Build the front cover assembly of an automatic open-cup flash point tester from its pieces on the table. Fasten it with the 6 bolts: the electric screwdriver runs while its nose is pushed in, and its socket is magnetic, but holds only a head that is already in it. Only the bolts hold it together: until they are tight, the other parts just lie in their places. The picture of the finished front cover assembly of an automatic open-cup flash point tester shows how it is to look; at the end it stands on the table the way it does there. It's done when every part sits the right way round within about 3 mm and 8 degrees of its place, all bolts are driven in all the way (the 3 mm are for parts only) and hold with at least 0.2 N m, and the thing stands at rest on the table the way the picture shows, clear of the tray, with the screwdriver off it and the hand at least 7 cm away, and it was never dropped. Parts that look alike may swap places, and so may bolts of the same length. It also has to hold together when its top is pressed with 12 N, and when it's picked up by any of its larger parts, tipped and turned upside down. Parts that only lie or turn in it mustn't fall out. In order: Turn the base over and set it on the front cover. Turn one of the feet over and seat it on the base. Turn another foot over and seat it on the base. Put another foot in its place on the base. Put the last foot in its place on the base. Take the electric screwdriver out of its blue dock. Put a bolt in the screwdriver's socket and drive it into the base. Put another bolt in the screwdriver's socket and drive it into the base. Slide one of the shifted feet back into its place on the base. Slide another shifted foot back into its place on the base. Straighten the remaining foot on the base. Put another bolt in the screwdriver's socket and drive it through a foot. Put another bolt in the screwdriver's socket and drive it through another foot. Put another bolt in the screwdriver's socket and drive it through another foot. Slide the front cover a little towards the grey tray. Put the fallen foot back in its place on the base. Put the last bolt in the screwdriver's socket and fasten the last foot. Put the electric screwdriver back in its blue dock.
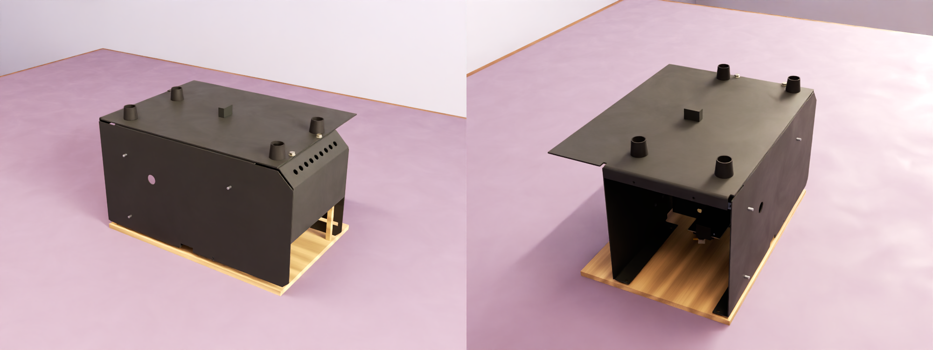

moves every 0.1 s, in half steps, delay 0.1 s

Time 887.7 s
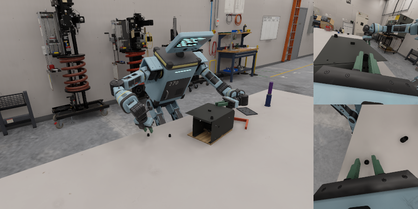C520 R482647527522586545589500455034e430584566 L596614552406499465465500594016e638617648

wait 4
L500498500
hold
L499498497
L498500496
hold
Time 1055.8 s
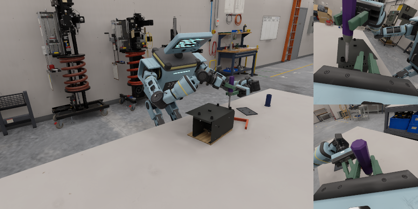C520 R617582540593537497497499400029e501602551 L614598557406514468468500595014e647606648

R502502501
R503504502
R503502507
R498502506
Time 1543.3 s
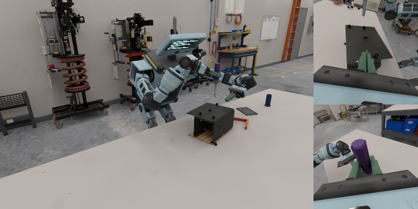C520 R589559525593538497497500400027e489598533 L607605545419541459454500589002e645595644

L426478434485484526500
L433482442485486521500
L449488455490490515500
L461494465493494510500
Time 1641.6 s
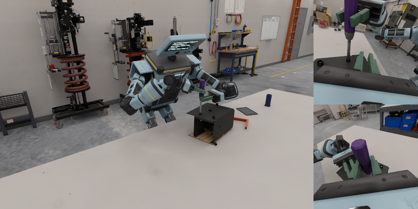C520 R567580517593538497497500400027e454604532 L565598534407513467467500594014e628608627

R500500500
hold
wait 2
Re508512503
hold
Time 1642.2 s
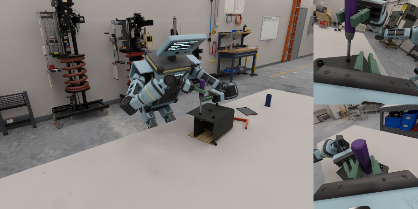C520 R567580517593538497497500400027e454604532 L565598534407513467467500594014e628608627

hold
hold
R500502500
R500506500
hold
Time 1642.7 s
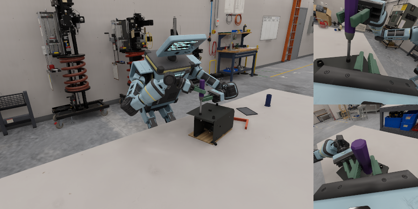C520 R567580517593538497497500400027e455605532 L565598534407513467467500594014e628608627

R500506500
hold
R501508498
hold
R503508499
R502508501
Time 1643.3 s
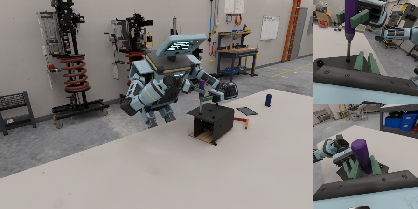C520 R567581517593537497497500400027e455605532 L565598534407513467467500594014e628608627

hold
R501508498
hold
hold
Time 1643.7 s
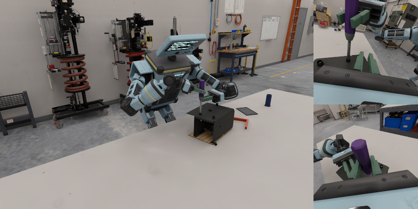C520 R567581518593537497497499400027e454605532 L565598534407513467467500594014e628608627

hold
R502508501
hold
R501510498
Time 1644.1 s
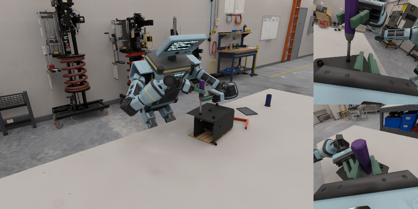C520 R567581518593537497497500400027e454605532 L565598534407513467467500594014e628608627

R501508498
R501508498
hold
hold
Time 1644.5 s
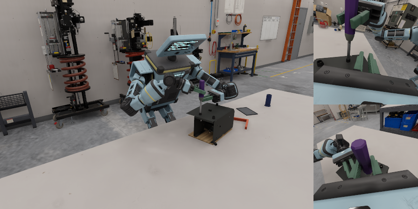C520 R567581518593537497497500400027e454606532 L565598534407513467467500594014e628608627

hold
R503510499
hold
hold
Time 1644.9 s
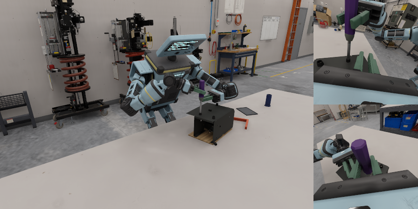C520 R567581518593537497497500400027e454606532 L565598534407513467467500594014e628608627

hold
hold
R500508500
hold
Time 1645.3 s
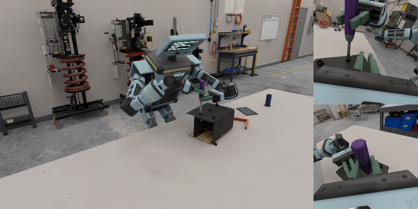C520 R567582518593537497497500400027e454606532 L565598534407513467467500594014e628608627

hold
R503510499
hold
hold
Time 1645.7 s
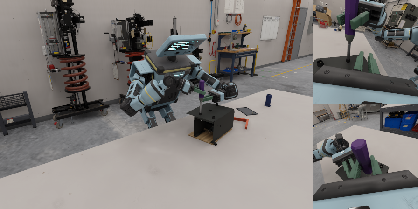C520 R567582518593537497497500400027e454606533 L565598534407513467467500594014e628608627

hold
hold
hold
hold
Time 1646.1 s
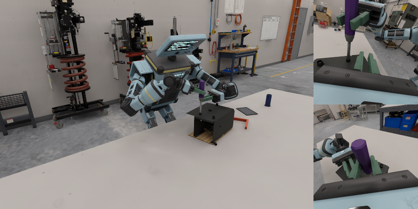C520 R567582518593537497497500400027e454606533 L565598534407513467467500594014e628608627

hold
R501510498
hold
hold
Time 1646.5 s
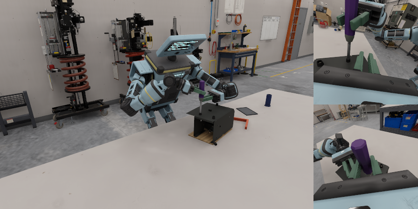C520 R567582518593537497497500400027e454606533 L565598534407513467467500594014e628608627

hold
hold
hold
hold
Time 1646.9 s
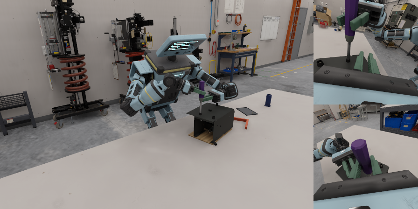C520 R567582518593537497497500400027e454606533 L565598534407513467467500594014e628608627

hold
Re511514505
hold
hold
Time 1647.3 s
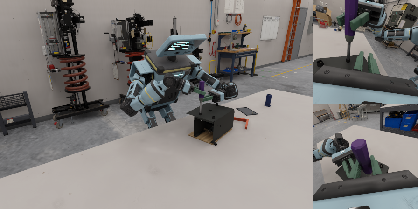C520 R567582518593537497497500400027e455607533 L565598534407513467467500594014e628608627

hold
R503506499
R503500499
R502496501
R502496501
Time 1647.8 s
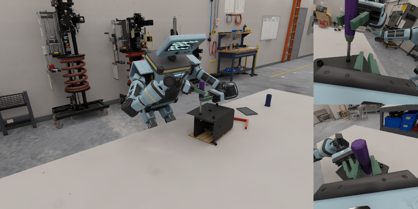C520 R567582518593537497497500400027e456607533 L565598534407513467467500594014e628608627

R502492501
R500488500
R499484502
R499484502
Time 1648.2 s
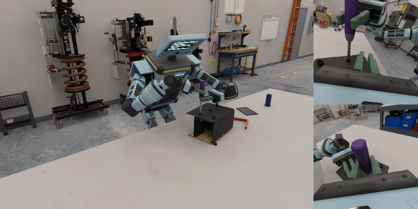C520 R567581517592538497497500400027e456607533 L565599534407513467467500594014e628608627

R500490500
R500488500
R500490500
hold
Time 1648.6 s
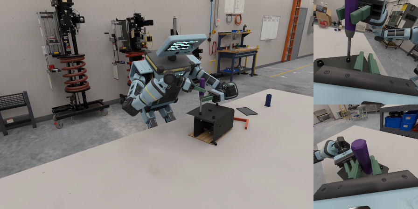C520 R567579518593538497497500400027e457605532 L565598534407513467467500594014e628608627

hold
hold
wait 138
R499498502 L500498500500500500508
R499490502500498500500 L502488501
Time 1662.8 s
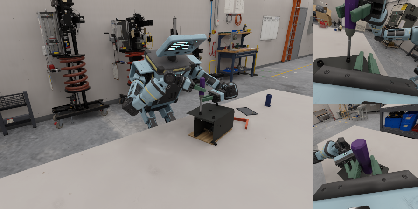C520 R567578518593538497497500400027e457605532 L565598534407513467467500594014e628608627

R499482504500494500500 L503476502500498500523
R503474514500488500500 L510454507499496502500
R506470526500480500500 L518434513499494502523
R510472538500472500500 L529420518499492502500
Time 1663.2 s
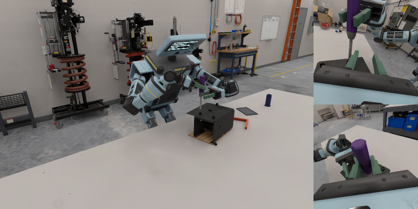C520 R567574520593538503503500400027e459603531 L567591535407513465465500594049e630606627

R511482547500466500500 L535416519498490503506
R514490551500464500500 L538414519499490504500
R514494551500464500500 L538414519499490504500
R512496550500466500500 L534420518498490503500
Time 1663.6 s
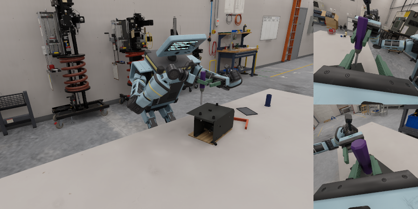C520 R570570530589538526528500404027e465601530 L575573539410511458458500591062e636599631

R509498543500472500500 L526430515498492503500
R507498529500480500500 L512448508499494502500
R503498517500488500500 L499466502
R501500506501494498500 L492484497500498500500
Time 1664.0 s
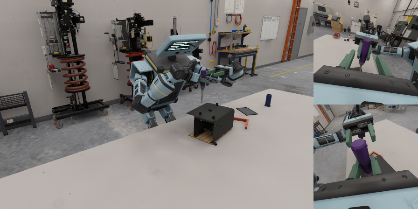C520 R572570538582538543546500411027e472601530 L579559542412509453453500588062e640592634

R501500503 L492494494
hold
R500498500 L498500499
hold
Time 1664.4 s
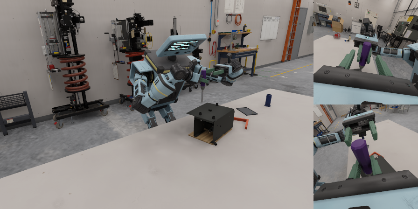C520 R572570538582537544547500412027e473602530 L578558541412509453452500588062e640591633

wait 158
L497500498500500500496
L492500494
L484498491500500500496
L475498487
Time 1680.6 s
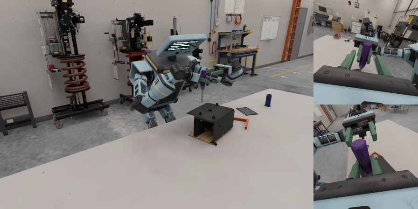C520 R572570538582537544547500412027e473601530 L577558540412509453452500588058e640591632

L471498485500500500497
L471498485
L473498486500500500497
L475500487
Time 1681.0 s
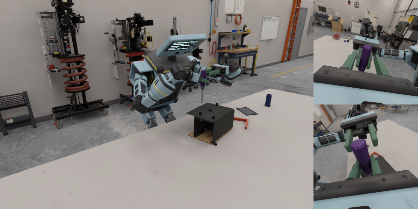C520 R572570538582537544547500412027e472601530 L572558538412509453453500588051e637590629

L479500488
L481500489
L484500491
L489500495
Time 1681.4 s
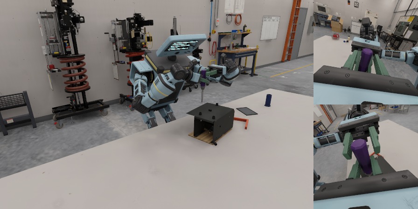C520 R572570538582537544547500412027e473601530 L567557535412509453453500588048e635589625

L494498498500500500503
hold
L500500500499500502496
hold
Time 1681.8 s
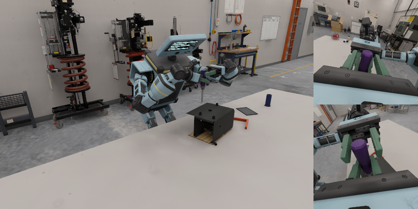C520 R572570538582537544547500412027e473601530 L565557534412509453453500588051e634589625

L500500500500500500500
hold
hold
hold
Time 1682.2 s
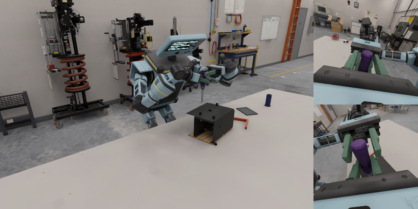C520 R572570538582537544547500412027e472601530 L565557534412508453453500588046e634589625

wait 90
L499500502
L496500502500500500460
L496500502500500500460
L499500502500500500460
L500500500500500500470
